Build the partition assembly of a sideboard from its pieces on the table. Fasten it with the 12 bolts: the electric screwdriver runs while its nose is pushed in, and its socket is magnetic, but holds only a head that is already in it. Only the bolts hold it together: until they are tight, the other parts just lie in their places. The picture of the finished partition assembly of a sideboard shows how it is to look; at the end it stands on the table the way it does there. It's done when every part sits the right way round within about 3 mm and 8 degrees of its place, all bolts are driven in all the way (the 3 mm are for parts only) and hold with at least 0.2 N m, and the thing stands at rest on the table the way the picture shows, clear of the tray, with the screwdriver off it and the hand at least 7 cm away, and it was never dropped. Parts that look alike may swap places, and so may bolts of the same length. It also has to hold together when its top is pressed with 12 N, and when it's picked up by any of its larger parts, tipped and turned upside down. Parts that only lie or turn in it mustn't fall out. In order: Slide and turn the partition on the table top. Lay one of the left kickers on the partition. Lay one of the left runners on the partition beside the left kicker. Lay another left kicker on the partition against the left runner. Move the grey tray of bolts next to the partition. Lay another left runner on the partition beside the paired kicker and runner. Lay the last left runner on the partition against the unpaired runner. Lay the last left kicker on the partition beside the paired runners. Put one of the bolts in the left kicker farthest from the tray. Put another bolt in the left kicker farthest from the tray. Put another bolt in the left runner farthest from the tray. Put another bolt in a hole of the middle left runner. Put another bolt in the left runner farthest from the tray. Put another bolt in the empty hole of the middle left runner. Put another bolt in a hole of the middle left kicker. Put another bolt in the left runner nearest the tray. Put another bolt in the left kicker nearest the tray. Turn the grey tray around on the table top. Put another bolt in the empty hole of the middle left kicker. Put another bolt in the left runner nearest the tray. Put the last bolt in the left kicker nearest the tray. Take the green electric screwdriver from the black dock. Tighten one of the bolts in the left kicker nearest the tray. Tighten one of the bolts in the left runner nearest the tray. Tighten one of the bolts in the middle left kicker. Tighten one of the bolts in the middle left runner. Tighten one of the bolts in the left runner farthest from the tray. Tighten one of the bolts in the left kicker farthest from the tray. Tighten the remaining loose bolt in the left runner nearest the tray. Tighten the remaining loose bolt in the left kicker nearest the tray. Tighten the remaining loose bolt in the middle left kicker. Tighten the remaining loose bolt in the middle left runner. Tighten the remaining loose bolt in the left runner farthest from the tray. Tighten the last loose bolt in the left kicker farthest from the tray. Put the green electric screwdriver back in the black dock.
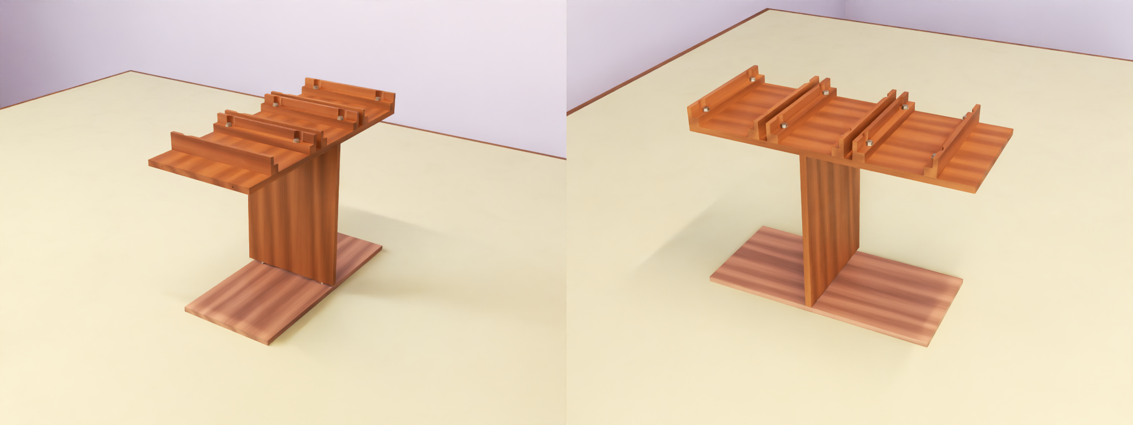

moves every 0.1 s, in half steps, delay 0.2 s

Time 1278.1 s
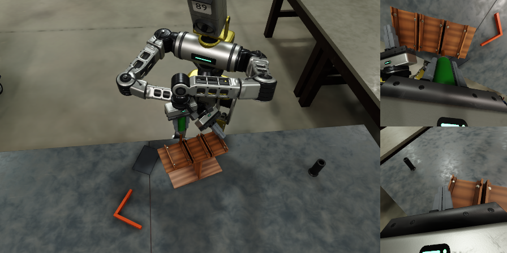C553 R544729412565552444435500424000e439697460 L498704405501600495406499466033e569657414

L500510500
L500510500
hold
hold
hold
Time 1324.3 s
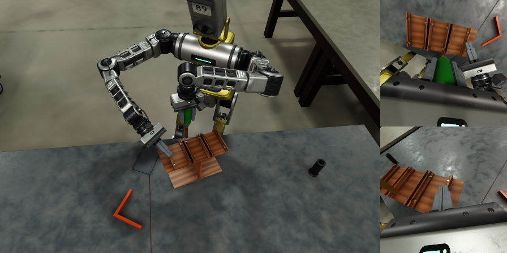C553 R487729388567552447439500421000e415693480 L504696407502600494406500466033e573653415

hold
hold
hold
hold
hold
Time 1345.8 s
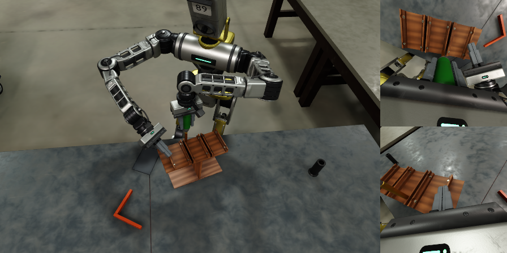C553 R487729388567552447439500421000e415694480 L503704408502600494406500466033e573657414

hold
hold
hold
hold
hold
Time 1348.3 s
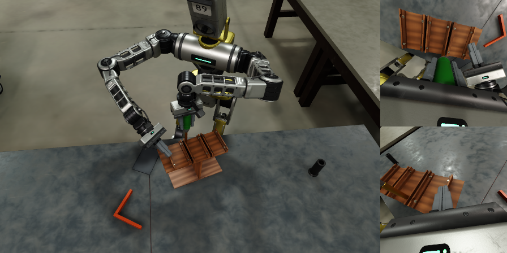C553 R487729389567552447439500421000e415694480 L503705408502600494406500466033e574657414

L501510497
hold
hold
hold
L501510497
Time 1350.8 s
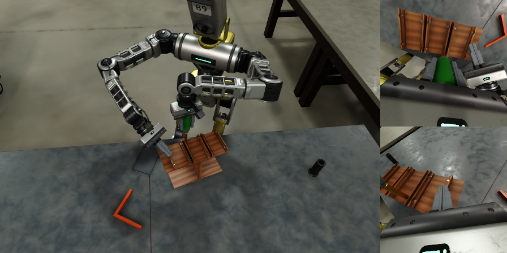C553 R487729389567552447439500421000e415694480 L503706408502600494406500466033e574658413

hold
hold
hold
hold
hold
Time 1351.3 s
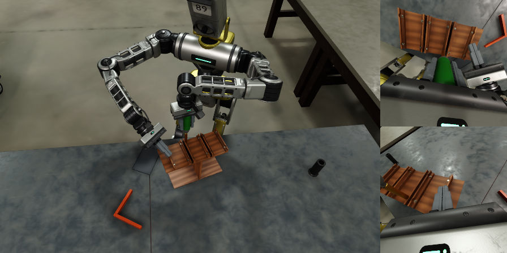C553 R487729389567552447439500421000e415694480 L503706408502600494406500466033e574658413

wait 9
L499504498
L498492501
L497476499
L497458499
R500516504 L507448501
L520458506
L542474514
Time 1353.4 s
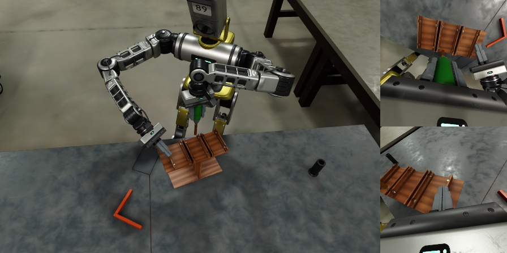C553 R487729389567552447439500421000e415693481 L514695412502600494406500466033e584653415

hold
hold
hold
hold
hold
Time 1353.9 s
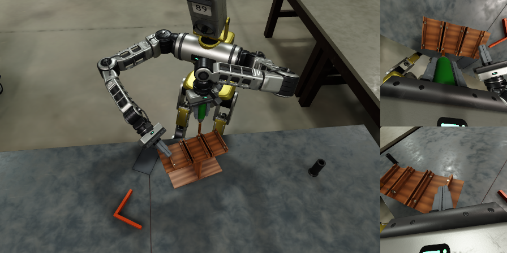C553 R487729389567552447439500421000e415693481 L517695413502600494406500466033e587653415

hold
hold
hold
hold
hold
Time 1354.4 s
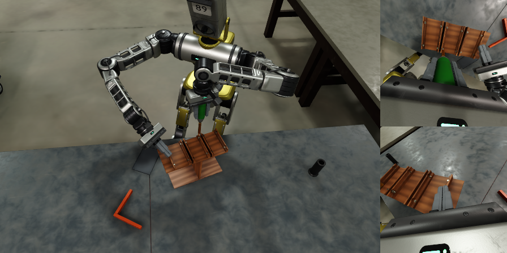C553 R487729389567552447439500421000e415693481 L517695413502600494406500466033e587653415

hold
hold
hold
hold
hold
hold
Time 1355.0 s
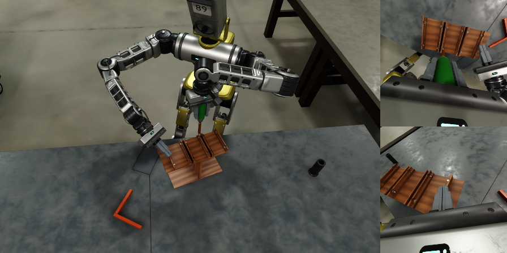C553 R487729389567552447439500421000e415693481 L517695413502600494406500466033e587653415

hold
hold
hold
hold
hold
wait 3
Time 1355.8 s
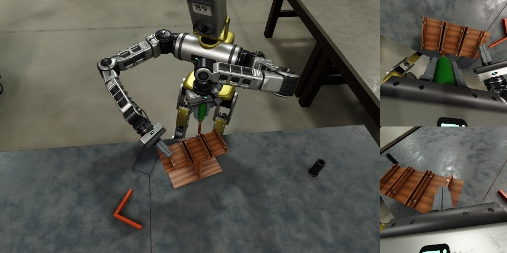C553 R487729389567552447439500421000e415693481 L517695413502600494406500466033e587653415

hold
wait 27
L499502498
L499506498
L501512497
L502520499
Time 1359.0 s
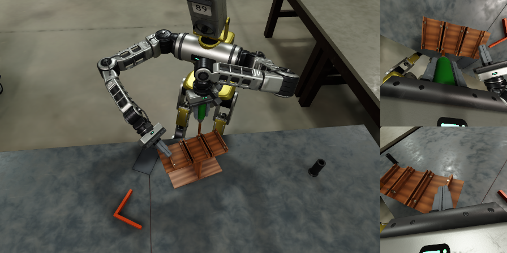C553 R487729389567552447439500421000e415693481 L517696413502600494406500466033e587653415

L500520500
L499514498
L499508498
L499506498
L499506498
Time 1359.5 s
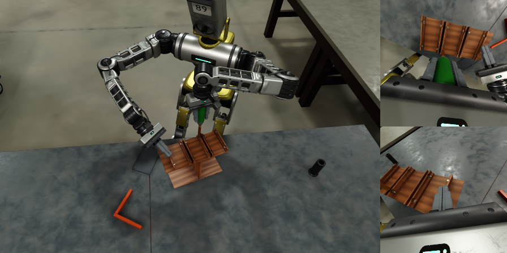C553 R487729389567552447439500421000e415693481 L517700413502600494406500466033e587655415

hold
L499502498
L499502498
L499504498
hold
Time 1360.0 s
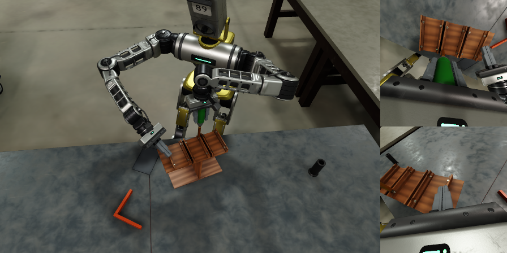C553 R487729389567552447439500421000e415693481 L517702413502600494406500466033e587656414

hold
hold
hold
hold
hold
hold
hold
hold
hold
hold
L500500500
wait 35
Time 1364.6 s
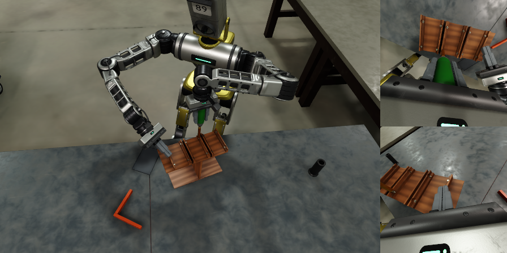C553 R487729389567552447439500421000e415693481 L517702413502600494406500466033e587656414

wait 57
L500500500
L500502500
L502504499
L502504499
L500504500
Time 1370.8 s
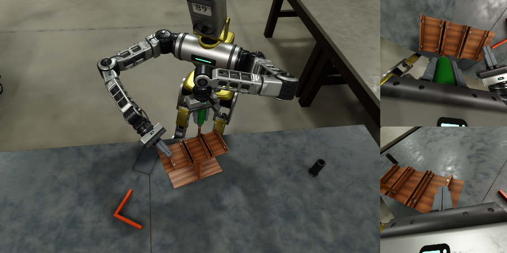C553 R487729389567552447439500421000e415693481 L517702413502600494406500466033e587656414

L497506499
hold
L499506498
hold
L501506497
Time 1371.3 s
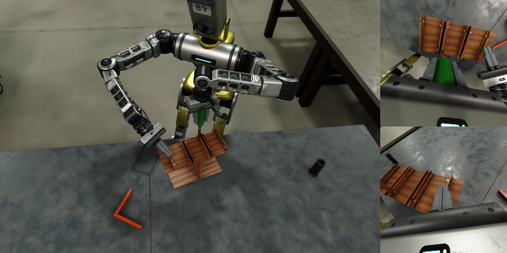C553 R487729389567552447439500421000e415693481 L517703413502600494406500466033e587657414

L499508498
hold
hold
hold
L501506497
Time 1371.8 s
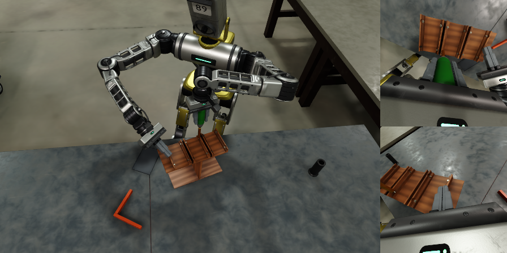C553 R487729389567552447439500421000e415693481 L517704413502600494406500466033e588657414

hold
hold
hold
hold
L500506500
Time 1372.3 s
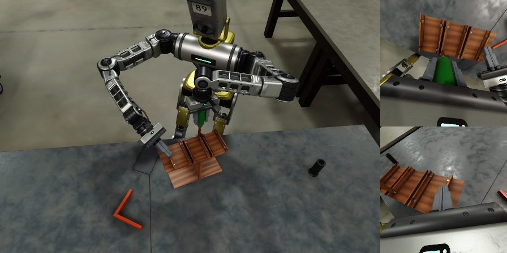C553 R487729389567552447439500421000e415694481 L517704413502600495406500466033e588657414

hold
L499506498
hold
L501508497
L500510496
hold
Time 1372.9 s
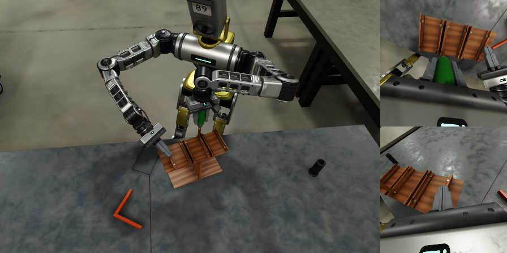C553 R487729389567552447439500421000e415693481 L517704413502600494406500466033e588657414

L499508498
L499510498
hold
hold
L501508497
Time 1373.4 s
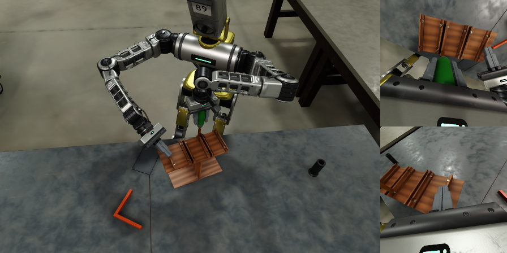C553 R487729389567552447439500421000e415693481 L517705413502600495406500466033e588658414

hold
hold
hold
hold
hold
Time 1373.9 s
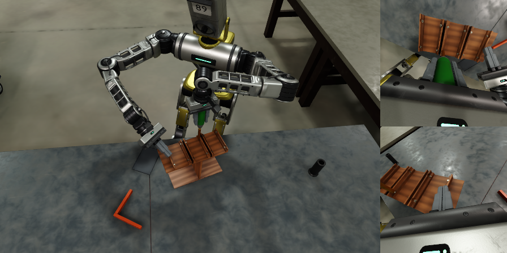C553 R487729389567552447439500421000e415693481 L517705413502600495406500466033e588658414

hold
hold
hold
hold
hold
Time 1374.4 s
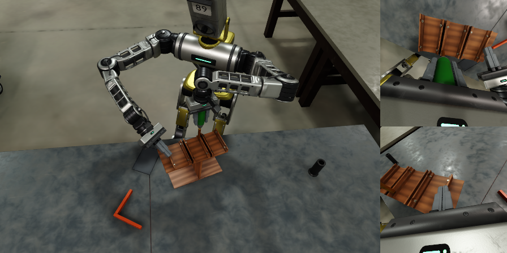C553 R487729389567552447439500421000e415693481 L517705413502600495406500466033e588658414

hold
hold
hold
hold
hold
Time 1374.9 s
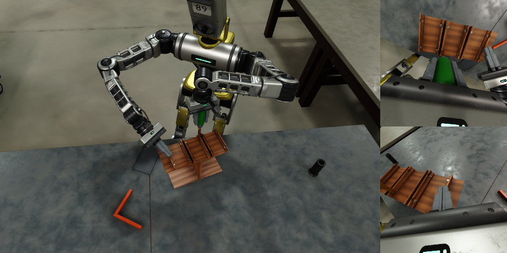C553 R487729389567552447439500421000e415693481 L517705413502600495406500466033e588658414

hold
hold
hold
L499506498
hold
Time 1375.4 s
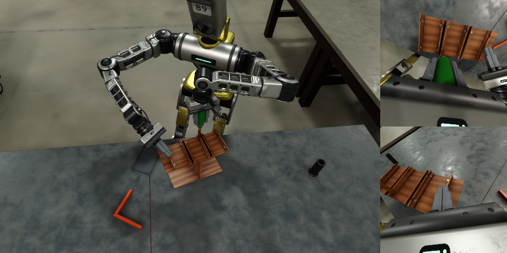C553 R487729389567552447439500421000e415693481 L517705413502600495406500466033e588658414

L499508498
L499510498
hold
hold
hold
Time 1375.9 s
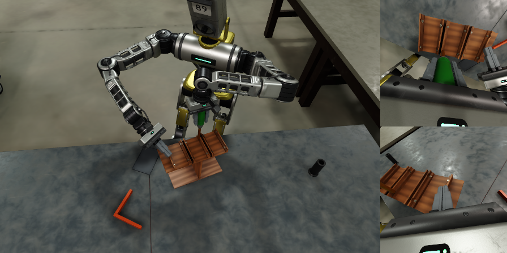C553 R487729389567552447439500421000e415693481 L517705413502600494406500465033e588658414

hold
L499508498
hold
hold
L499508498
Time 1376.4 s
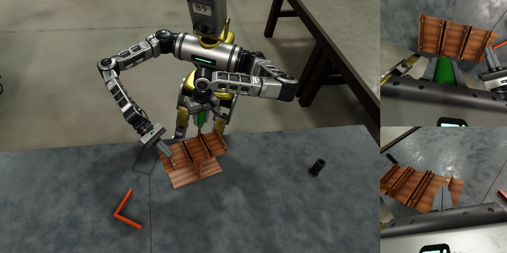C553 R487729389567552447439500421000e415693481 L517706413502600494406500466033e588658414

hold
hold
L498508496
hold
hold
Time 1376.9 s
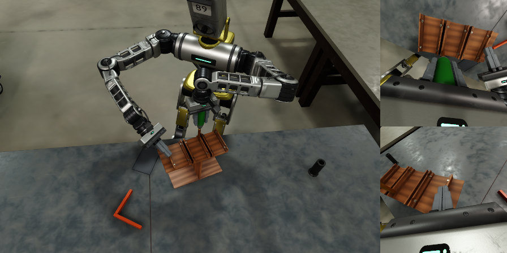C553 R487729389567552447439500421000e415693481 L517706413502600494406500466033e588658413

L499508498
hold
hold
hold
L499508498
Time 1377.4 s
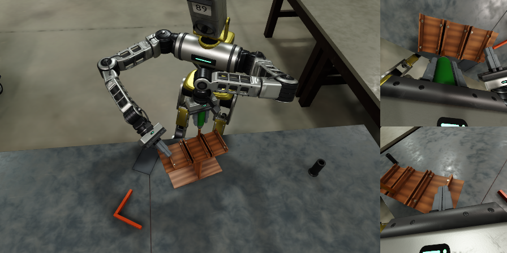C553 R487729389567552447439500421000e415693481 L517706413502600494406500466033e588658413

hold
L499508498
hold
L499510498
hold
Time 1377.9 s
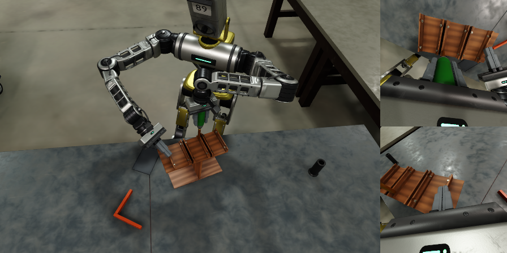C553 R487729389567552447439500421000e415693481 L517706413502600494406500465033e588658413

hold
hold
hold
L499510498
hold
hold
L501510497
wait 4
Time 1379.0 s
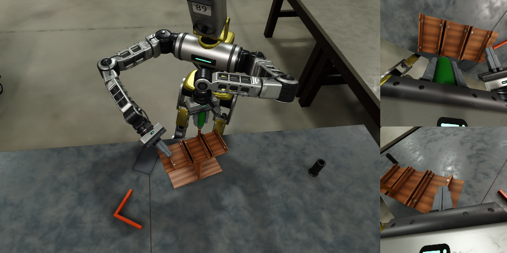C553 R487729389567552447439500421000e415693481 L517706413502600494406500465033e588658413

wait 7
L501502497
L501492497
L501474497
L501456497
L507448501
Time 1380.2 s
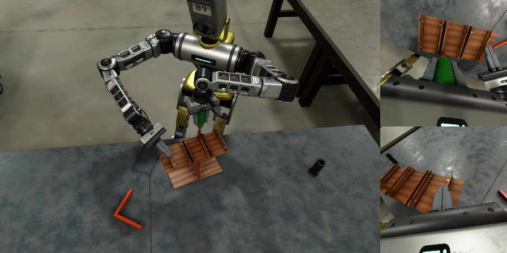C553 R487729389567552447439500421000e415694481 L517705413502600495406500466033e588658414

L517460508
L524474509
L526488508
L518494505
hold
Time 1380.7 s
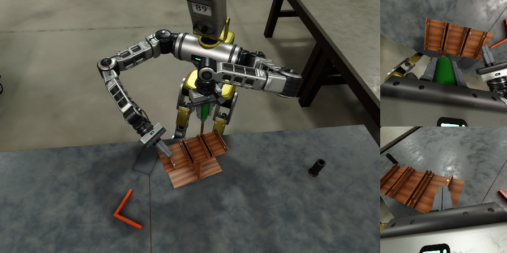C553 R487729389567552447439500421000e415693481 L521695414502600494406500466033e590654416

hold
hold
hold
hold
hold
hold
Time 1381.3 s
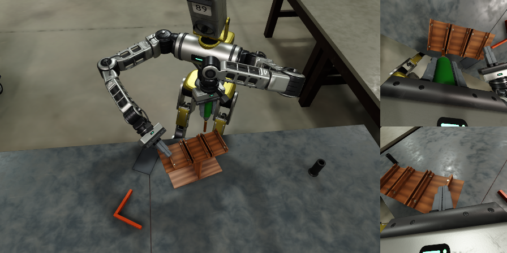C553 R487729389567552447439500421000e415693481 L523695415502600494406500466033e592654416

hold
hold
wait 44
L500502500
L500508500
L500516500e504502500
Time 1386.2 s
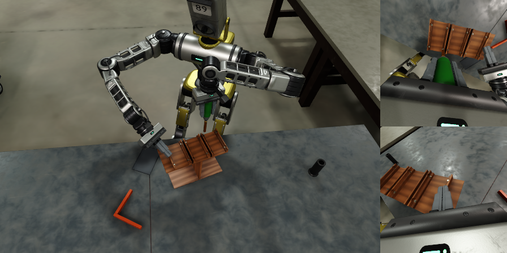C553 R487729389567552447439500421000e415693481 L523695415502600494406500466033e592654416

L500524500
L500522500
L500516500
L498508501
L497506499
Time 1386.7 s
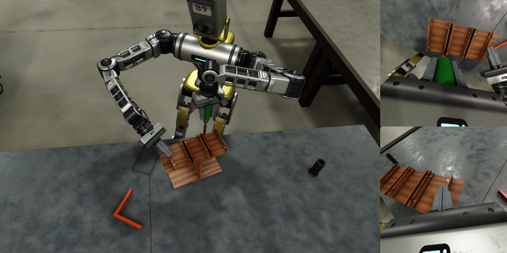C553 R487729389567552447439500421000e415694481 L523700415502600494406500466033e593655415

L499504498
L500504500
L500502500
L499502498
L499502498
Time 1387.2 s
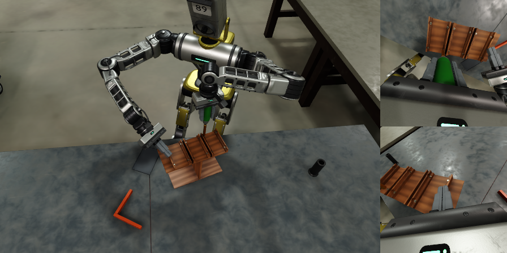C553 R487729389567552447439500421000e415694481 L523701416502600494406500466033e593656415

hold
hold
L499500498
hold
hold
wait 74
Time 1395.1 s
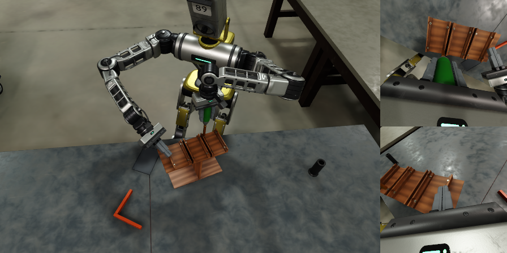C553 R487729389567552447439500421000e415694481 L523702415502600494406500466033e593657415

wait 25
L500500500
L500502500
L499504498
L499506498
L499506498
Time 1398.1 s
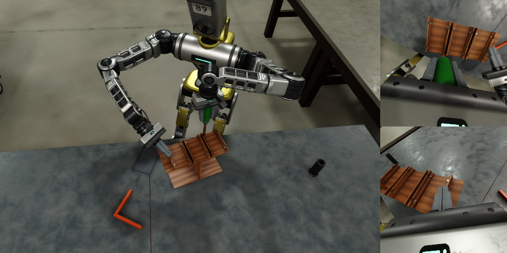C553 R487729389567552447439500421000e415694481 L523702416502600494406500466033e593657415

L498504496
L498504496
L499504498
L499506498
L501506497
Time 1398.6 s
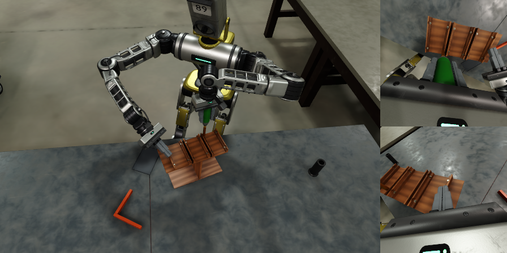C553 R487729389567552447439500421000e415694481 L523703415502600495406500466033e593657415

L501506497
hold
hold
hold
L499506498
hold
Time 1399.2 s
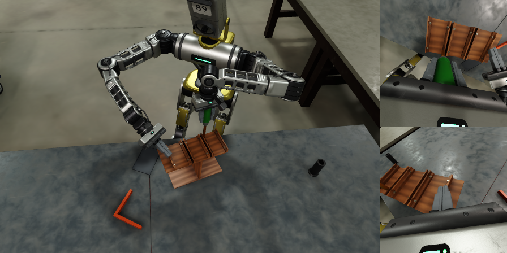C553 R487729389567552447439500421000e415694481 L523704415502600495406500466033e593657415

hold
hold
L501504497
hold
L501506497
hold
